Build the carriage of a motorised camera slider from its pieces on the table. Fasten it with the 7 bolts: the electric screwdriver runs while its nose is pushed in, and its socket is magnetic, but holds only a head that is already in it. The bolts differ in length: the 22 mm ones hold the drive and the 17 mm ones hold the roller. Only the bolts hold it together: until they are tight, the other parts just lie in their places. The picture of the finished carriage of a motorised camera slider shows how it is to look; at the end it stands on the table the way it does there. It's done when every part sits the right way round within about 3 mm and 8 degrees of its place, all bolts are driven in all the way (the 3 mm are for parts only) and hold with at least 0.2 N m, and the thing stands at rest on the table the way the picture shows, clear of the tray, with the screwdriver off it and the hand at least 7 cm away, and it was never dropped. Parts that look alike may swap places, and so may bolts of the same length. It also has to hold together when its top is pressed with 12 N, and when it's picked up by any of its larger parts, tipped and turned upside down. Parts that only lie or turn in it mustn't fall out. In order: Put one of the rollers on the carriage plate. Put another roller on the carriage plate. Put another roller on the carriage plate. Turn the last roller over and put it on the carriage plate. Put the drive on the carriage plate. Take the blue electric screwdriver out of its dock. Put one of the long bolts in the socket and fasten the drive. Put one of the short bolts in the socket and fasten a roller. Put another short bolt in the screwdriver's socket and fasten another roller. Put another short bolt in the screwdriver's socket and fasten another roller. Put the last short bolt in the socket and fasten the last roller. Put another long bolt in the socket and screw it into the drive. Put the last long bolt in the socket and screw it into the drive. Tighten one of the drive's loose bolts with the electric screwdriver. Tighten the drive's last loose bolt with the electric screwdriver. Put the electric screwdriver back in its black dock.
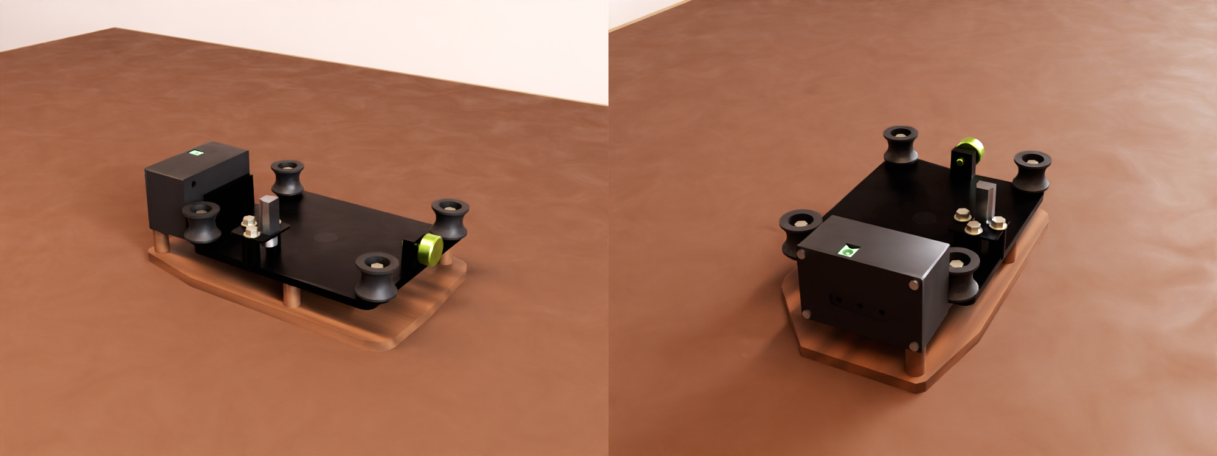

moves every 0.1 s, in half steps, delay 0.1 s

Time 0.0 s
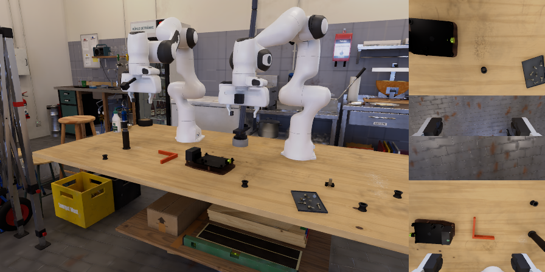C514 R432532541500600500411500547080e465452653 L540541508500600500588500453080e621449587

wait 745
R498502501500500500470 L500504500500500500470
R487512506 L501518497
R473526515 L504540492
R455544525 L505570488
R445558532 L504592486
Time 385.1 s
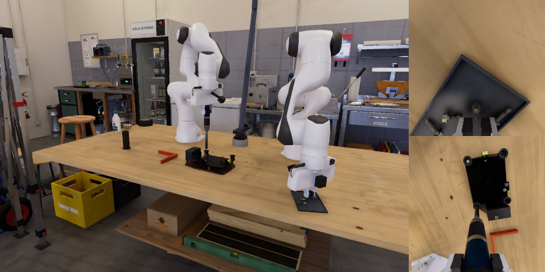C514 R506550575500600500432500426030e486449681 L600610471500600500589500545009e617470540

R500504500 L500506500
L500504500
L500506500
hold
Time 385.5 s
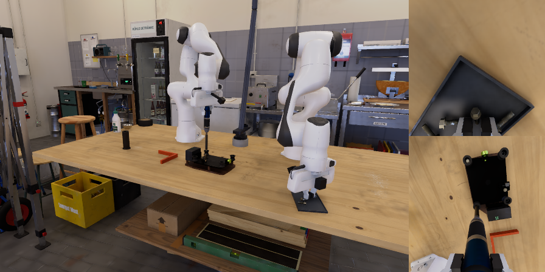C514 R505551574500600500432500426030e486449680 L600611471500600500589500545009e616471539

L500504500
hold
hold
hold
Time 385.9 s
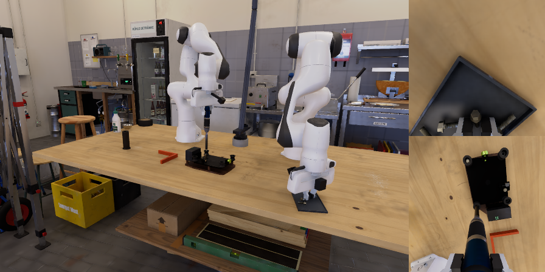C514 R505551574500600500432500426030e486449680 L600612471500600500589500545009e616471538

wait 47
R500500500
R500504500
R500506500
R500504500
R500502500
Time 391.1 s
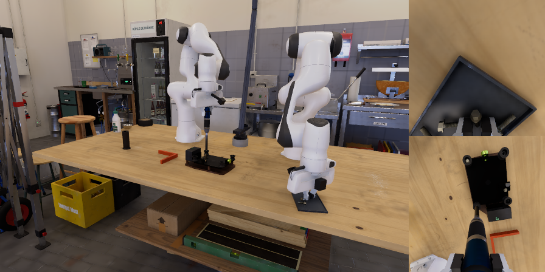C514 R506552574500600500432500426030e486449680 L600612471500600500589500545009e616471538

R500502500
hold
R500500500
R502500499
hold
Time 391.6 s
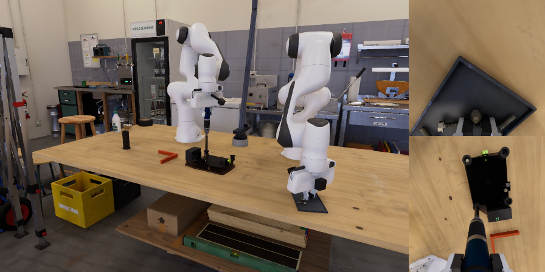C514 R506552574500600500432500426030e486449679 L600612471500600500589500545009e616471538

R500500500
R500500500
R500502500
hold
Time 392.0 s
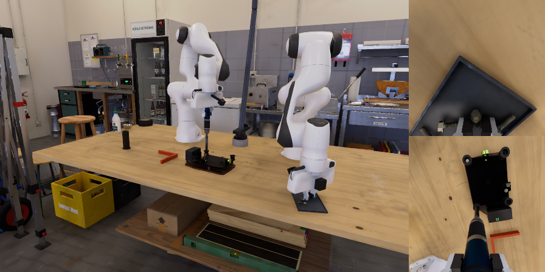C514 R506553574500600500432500426030e486449679 L600612471500600500589500545009e616471538

hold
hold
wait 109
L500500500500500500491
hold
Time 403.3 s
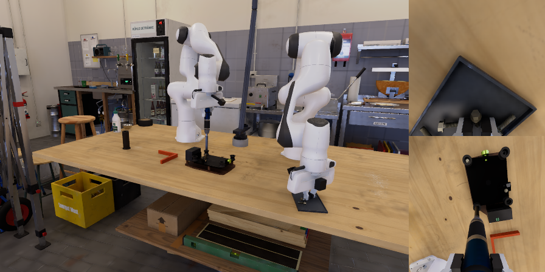C514 R506553574500600500432500426030e486449679 L600612471500600500589500545009e616471538

hold
hold
L500492500
R500502500 L499476498
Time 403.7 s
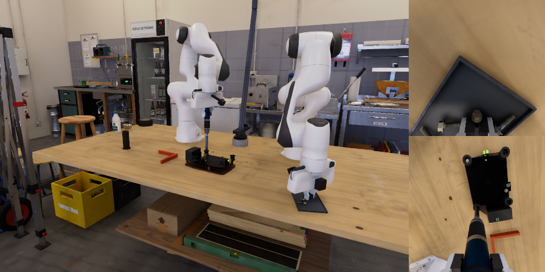C514 R506553574500600500432500426030e486449679 L600612471500600500589500545004e616471538

R500506500 L496456501501500504500
R500508500 L491438511505496509500
R500508500 L480434529511488522500
R500508500 L463442549520478538500
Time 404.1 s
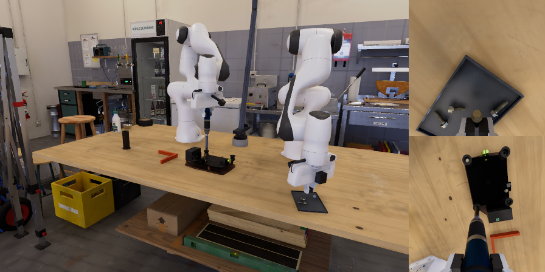C514 R506553574500600500432500426030e485448679 L599604472497600501589502546004e619466544

L453456565530472549500
L448458569535472552500
L446456569537472551500
R498506501 L444452570539474551500
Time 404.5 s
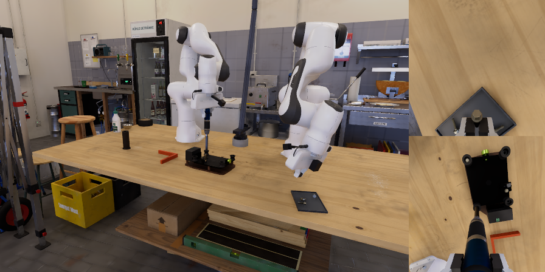C514 R506554574500600500432500426030e485448678 L590593484466593514575518563004e626459552

R499508503 L447452571543476549500
L448454569545478549500
L450456568547480548500
L450452566549484548500
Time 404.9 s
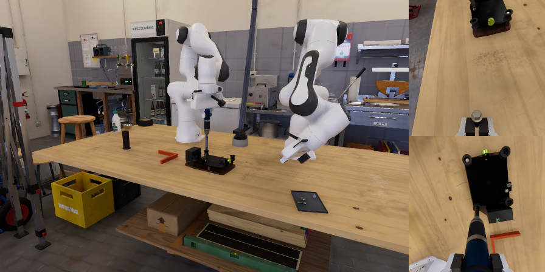C514 R506554574500600500432500426030e485448678 L579584498434569528555520581004e629456557

R500508500 L450452566548486546500
L447456565550488545500
L445468557541492537500
L443486545526496523500
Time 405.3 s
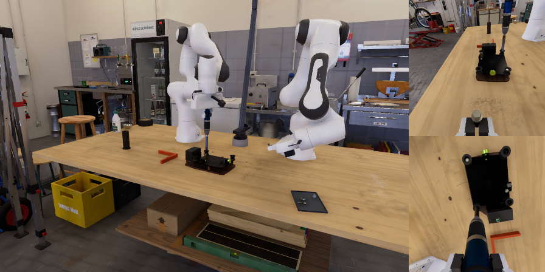C514 R506554574500600500432500426030e485448678 L568574512413534536541507591004e631456557

L445500532512500511500
L459506521
L474506512
hold
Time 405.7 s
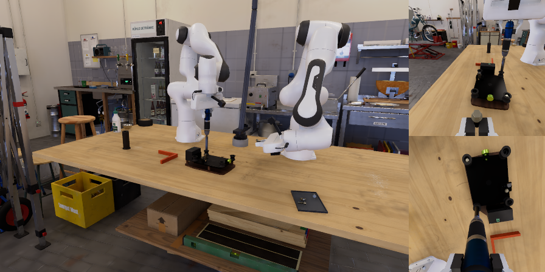C514 R506554574500600500432500426030e485448678 L557573519410520538539500592004e630459553

R498506501
hold
R501506502 L500500500
hold
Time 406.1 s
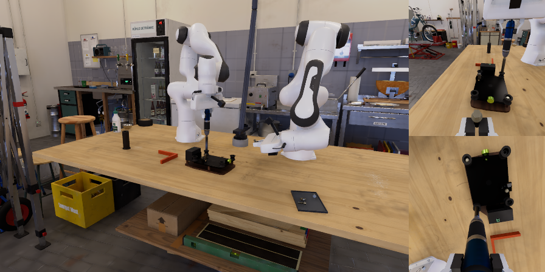C514 R506554574500600500432501426030e485448678 L556573520410520538539500592004e629459553

R501506502
hold
R498508501
hold
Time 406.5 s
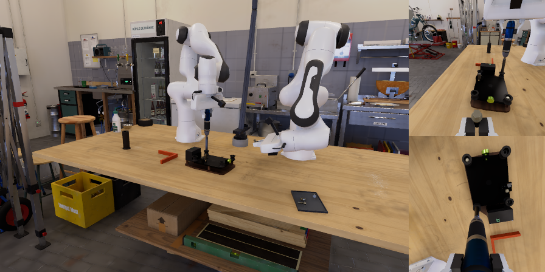C514 R506555574500600500432500426030e485448678 L556573520410520538539500592004e629459553

hold
hold
R500506500
hold
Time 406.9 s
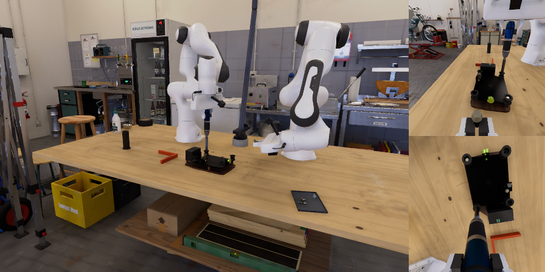C514 R506555574500600500432500426030e485448678 L556573520410520538539500592004e629459553

hold
R501506502
hold
R499508503
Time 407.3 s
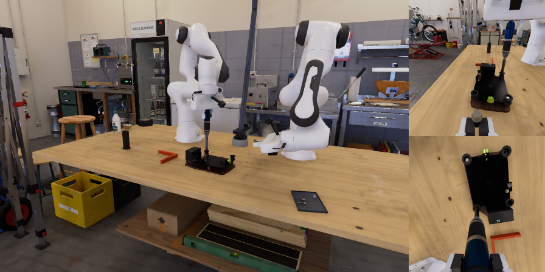C514 R506555574500600500432500426030e485448677 L556573520410520538539500592004e629459553

hold
hold
R500506500
hold
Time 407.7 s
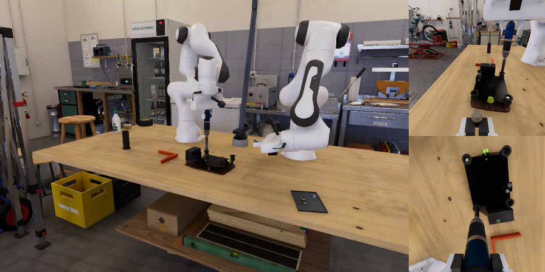C514 R506555574500600500432500426030e485448677 L556573520410520538539500592004e629459553

hold
hold
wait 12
R501500502500498500500
R501494502500496500500
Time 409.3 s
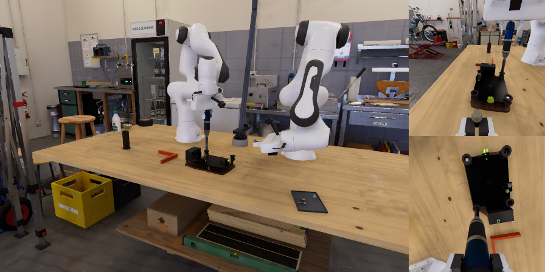C514 R506555574500600500432500426030e485448677 L556573520410520538539500592004e629459553

R501494502
R498498501
R498496501
R499494498
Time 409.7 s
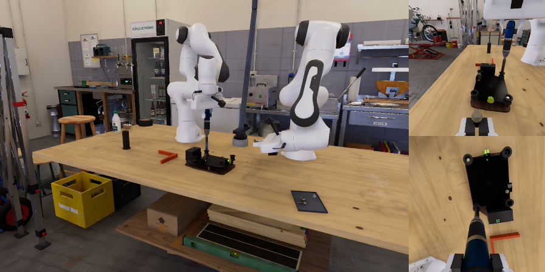C514 R506555575500600500434500425030e485448678 L556573520410520538539500592004e629459553

R500492500
hold
R500492500
R500494500
